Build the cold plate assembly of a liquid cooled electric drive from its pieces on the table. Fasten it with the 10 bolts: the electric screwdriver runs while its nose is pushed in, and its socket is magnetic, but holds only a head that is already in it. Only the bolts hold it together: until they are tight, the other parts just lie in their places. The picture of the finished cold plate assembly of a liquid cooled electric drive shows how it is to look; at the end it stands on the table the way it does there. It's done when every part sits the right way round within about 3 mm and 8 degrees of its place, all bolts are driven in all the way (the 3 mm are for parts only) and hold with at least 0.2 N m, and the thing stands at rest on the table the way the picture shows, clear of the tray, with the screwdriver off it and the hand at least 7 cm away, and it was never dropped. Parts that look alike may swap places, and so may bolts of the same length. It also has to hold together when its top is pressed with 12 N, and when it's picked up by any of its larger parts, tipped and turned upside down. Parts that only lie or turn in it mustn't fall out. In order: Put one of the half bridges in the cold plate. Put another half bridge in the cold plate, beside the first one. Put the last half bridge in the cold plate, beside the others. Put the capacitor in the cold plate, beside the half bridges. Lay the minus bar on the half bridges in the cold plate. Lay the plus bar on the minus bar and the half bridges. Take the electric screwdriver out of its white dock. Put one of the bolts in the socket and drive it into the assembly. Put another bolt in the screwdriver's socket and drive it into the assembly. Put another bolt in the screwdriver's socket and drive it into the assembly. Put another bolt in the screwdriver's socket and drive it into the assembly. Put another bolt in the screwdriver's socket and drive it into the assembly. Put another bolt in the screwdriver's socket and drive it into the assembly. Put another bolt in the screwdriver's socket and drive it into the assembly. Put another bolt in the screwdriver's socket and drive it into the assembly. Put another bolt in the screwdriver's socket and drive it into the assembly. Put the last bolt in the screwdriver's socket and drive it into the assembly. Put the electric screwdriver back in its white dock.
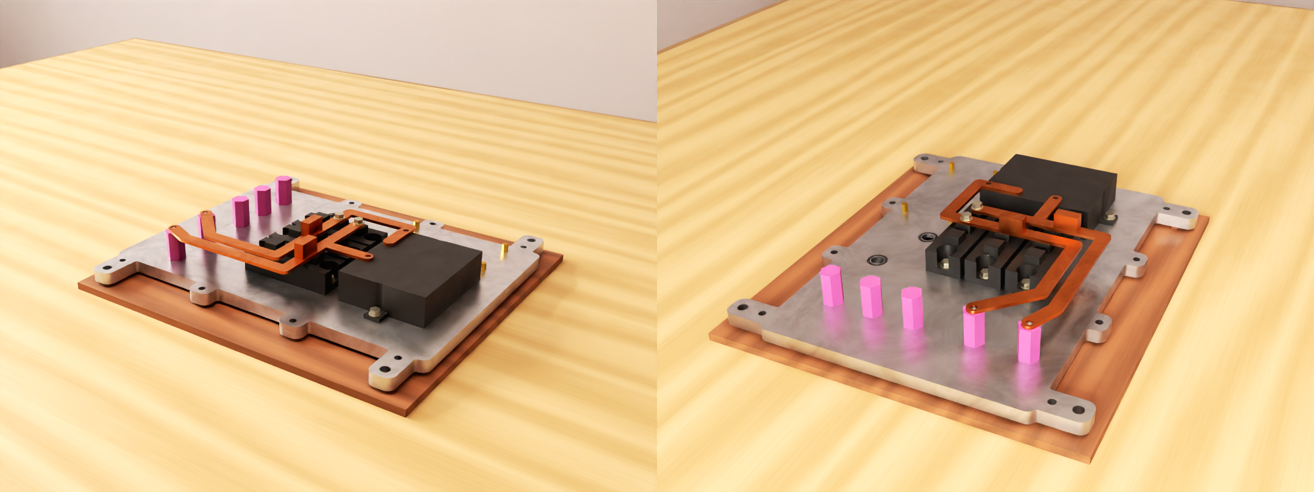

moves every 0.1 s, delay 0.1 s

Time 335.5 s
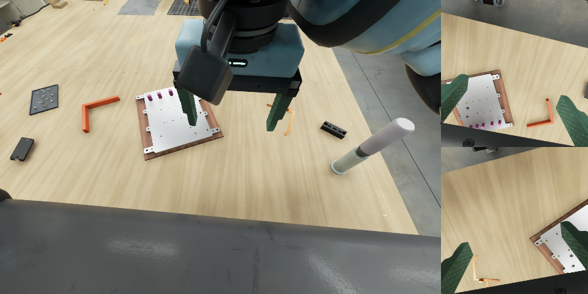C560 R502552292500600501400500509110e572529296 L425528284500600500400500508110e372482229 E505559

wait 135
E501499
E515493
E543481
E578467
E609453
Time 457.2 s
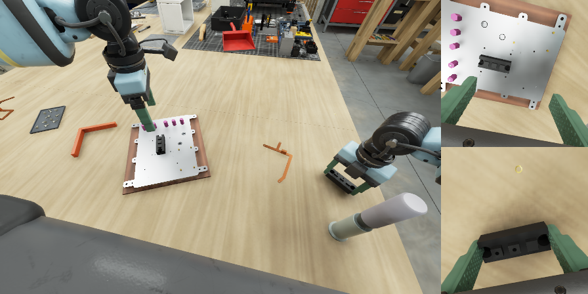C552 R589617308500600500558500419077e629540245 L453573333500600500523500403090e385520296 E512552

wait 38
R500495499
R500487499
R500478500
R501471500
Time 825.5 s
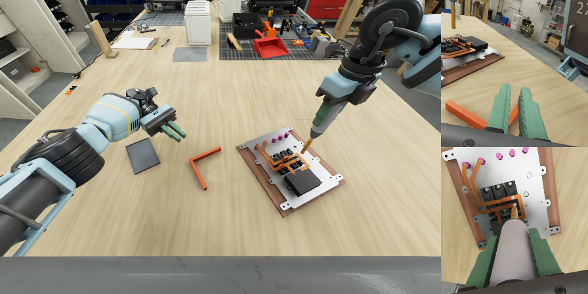C552 R565576331500600500591500542036e619537278 L467600337577518439438499421012e421569296 E500552

E450500
E420500
E405500
E412500
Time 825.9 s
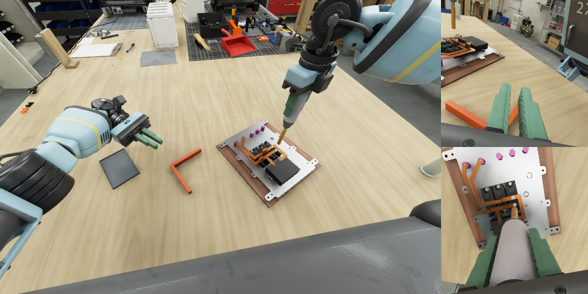C552 R530576347500600500572500569036e598537315 L435600322593518467467499406012e404569268 E481552

E439500
hold
hold
hold
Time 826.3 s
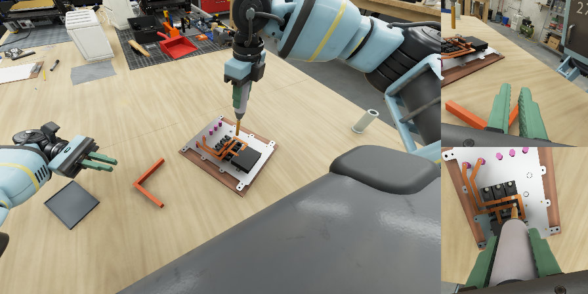C552 R512576351500600500560500580036e584537329 L422600311597518482482499402012e400569253 E472552

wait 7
R501499500
R507497502
R516494504
R528490506
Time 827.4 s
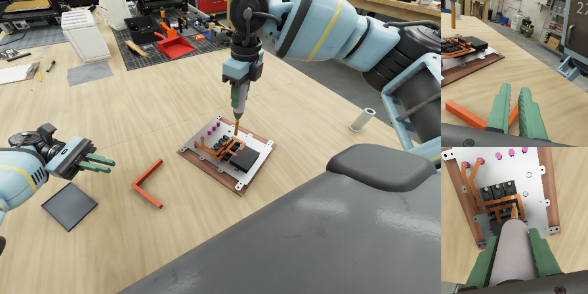C552 R515575352500600500560500580036e586537329 L422600311597518483482499402012e400569253 E472552

R537488506
R543487507
R546487509
R547488510
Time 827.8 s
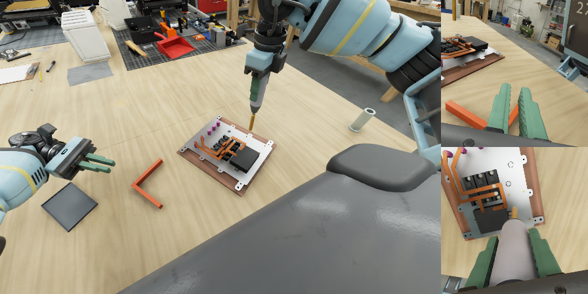C552 R532570355499600500560500580036e599536323 L421600311597518483482499402012e400569253 E472552

R548490510
R548492511
R548493511
R547495510
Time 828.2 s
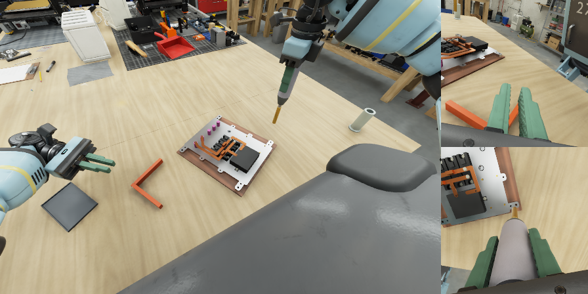C552 R553567360499600500560500580036e611537315 L421600311597518483482499402012e400569253 E472552

R547496510
R548496510
R550497510
R550498511
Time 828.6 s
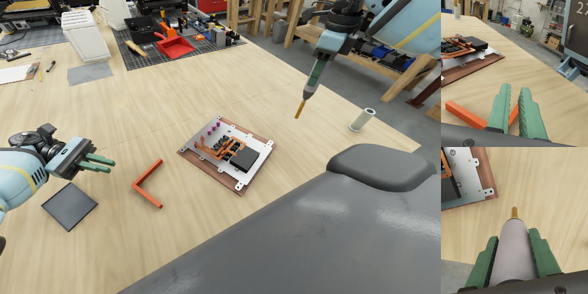C552 R572566364500600500560500580036e619538308 L421600311597518483482499402012e400569253 E472552

R549498511
R548498511501500500500
R547498510
R547498510
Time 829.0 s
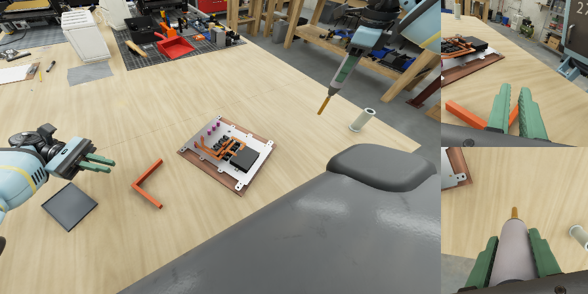C552 R596566369499600500560500580036e624538303 L421600311597518483482499402012e400569253 E472552

R547498511
R548498511
R549498511
R548498510
